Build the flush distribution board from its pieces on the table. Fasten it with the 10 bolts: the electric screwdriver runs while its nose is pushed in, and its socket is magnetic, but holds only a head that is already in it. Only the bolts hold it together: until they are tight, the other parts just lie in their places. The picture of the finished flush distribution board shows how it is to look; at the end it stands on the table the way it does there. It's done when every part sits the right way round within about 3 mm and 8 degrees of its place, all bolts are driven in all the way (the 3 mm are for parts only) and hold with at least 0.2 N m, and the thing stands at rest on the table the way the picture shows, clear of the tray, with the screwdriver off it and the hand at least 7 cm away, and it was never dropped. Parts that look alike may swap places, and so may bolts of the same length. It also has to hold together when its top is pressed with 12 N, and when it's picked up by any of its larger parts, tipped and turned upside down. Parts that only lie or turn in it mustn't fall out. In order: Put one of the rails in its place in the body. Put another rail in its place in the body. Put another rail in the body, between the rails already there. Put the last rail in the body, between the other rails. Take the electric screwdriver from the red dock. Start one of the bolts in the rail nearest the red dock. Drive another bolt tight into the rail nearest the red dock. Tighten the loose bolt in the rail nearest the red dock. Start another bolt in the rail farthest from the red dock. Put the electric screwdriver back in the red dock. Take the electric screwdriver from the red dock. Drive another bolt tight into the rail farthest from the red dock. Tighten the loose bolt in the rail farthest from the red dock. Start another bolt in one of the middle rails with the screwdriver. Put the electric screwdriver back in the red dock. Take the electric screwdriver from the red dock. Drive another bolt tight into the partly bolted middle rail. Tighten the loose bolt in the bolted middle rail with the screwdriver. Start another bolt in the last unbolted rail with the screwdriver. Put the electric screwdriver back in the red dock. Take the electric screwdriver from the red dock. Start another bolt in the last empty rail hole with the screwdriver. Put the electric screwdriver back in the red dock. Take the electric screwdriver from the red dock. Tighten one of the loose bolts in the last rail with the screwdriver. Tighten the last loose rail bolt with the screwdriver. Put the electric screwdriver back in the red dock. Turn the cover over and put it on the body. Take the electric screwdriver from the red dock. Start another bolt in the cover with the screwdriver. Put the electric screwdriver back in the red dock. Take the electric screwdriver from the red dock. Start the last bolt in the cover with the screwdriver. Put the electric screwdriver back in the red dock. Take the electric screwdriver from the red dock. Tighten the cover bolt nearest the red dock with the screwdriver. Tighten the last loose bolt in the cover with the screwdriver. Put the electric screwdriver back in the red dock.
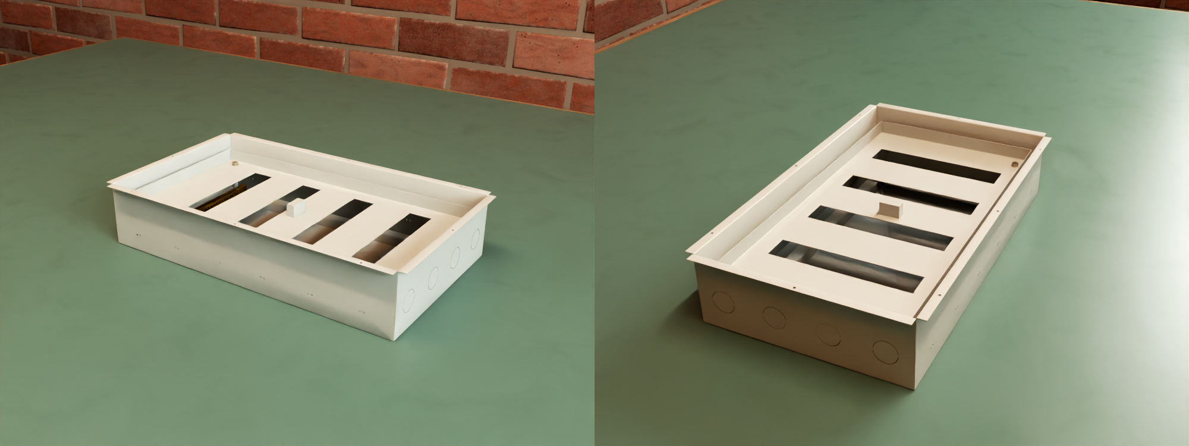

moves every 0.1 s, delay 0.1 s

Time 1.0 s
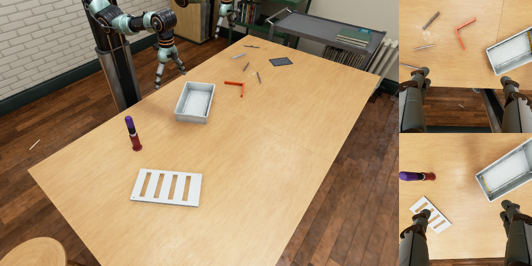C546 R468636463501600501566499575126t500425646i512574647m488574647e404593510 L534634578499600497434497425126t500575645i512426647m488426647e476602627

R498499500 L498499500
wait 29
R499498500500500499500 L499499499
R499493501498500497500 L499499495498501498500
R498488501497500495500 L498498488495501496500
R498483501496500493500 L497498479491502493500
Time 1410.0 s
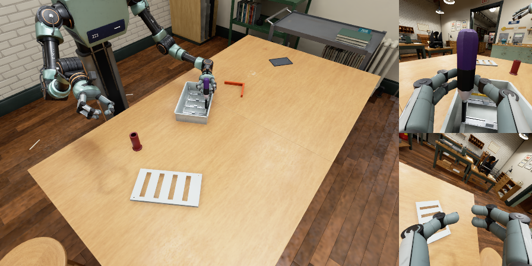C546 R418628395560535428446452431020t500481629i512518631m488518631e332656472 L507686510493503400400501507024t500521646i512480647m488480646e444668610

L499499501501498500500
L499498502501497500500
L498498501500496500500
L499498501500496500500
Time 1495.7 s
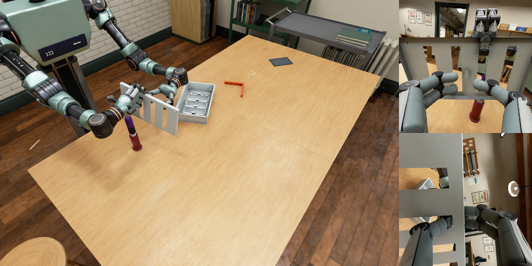C546 R442640448553495585510401489000t500492628i512503629m488503629e345639444 L449660450454501411412489546024t500521629i512480630m488480630e410661550

hold
hold
hold
Ri500491494
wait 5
L498499499500500501500
L496499496
L493500492499500502500
L491500488499500503500
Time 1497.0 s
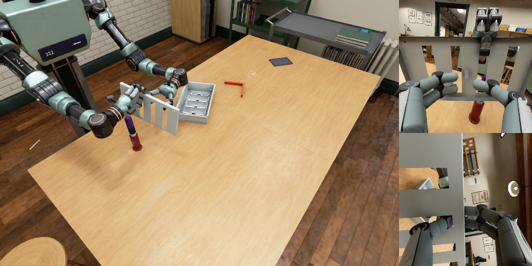C546 R442640448553495585510401489000t500492628i512503629m488503629e345639444 L448661449454500411412488546024t500521629i512480630m488480630e410661549

L491500486499500503500
L491500486499499503500
L492500488499499502500
L494500492499500501500
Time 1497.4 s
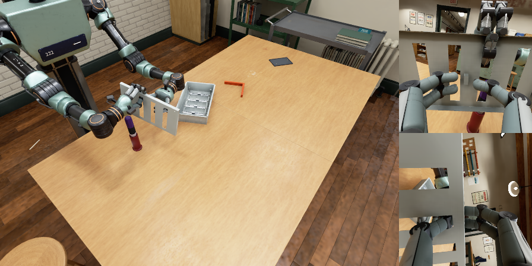C546 R442640448553495585510401488000t500492628i512503629m488503629e345639444 L445661443455496411412484545024t500521629i512480630m488480630e408661545

L496499495
L497498498
L498498499
hold
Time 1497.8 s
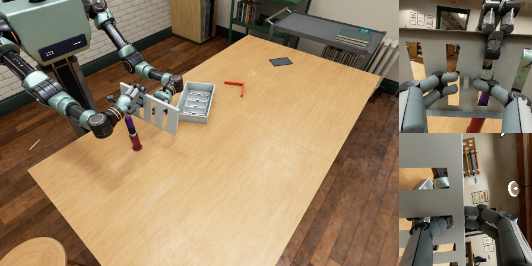C546 R442640448553495585510401489000t500492628i512503629m488503629e345639444 L443661441454495411412484546024t500521629i512480630m488480630e407661543

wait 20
Ri500491495
hold
hold
Rt500511492
hold
hold
hold
hold
hold
hold
hold
hold
hold
hold
hold
Lt500495500i500505500m500505500
hold
Lt500495500i500505500m500505500
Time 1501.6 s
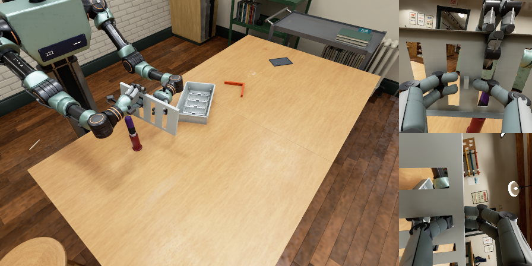C546 R442640448553495585510401489000t500492628i512504629m488503629e345639444 L443661441455495411412484546022t500520629i512481630m488481630e407661543

Ri500491494 Lt500497500i500505500m500505500
Lt500497500i500505500m500505500
Rt500511493 Li500505500m500505500
Lt500497500i500505500m500505500
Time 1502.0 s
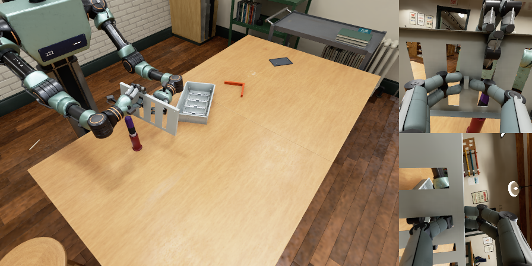C546 R442640448553495585510401489000t500492628i512503629m488503629e345639444 L443661441455495411412484546011t500515630i512487631m488487631e407661543

Lt500496500i500505500m500505500
Lt500496500i500505500m500505500
Lt500499499i500501499m500501499
Lt500494495i500505496m500505496
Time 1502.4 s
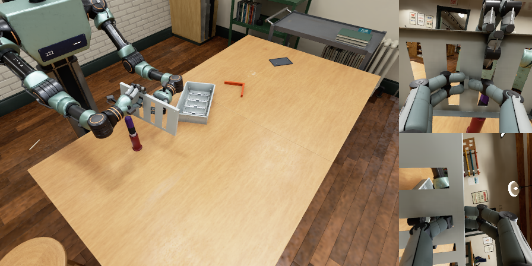C546 R442640448553495585510401489000t500492628i512503629m488503629e345639444 L443661441455495411412484546004t500512630i512491631m488491631e407661543

Lt500489492i500508494m500509494
Lt500487491i500510493m500510493
Lt500488492i500510494m500510494
Lt500488492i500511494m500511494
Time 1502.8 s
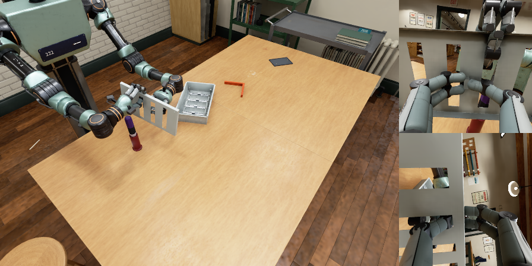C546 R442640448553495585510401488000t500492628i512503629m488503629e345639444 L443661441455495411412484546002t500511629i512492630m488492630e407661543

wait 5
Rt500509494i500492496m500493496
Rt500504497i500496498m500497498
Rt500499500i500501500m500501500
Rt500498500i500502500m500502500
Rt500497500i500503500m500503500
Ri500503500m500503500
hold
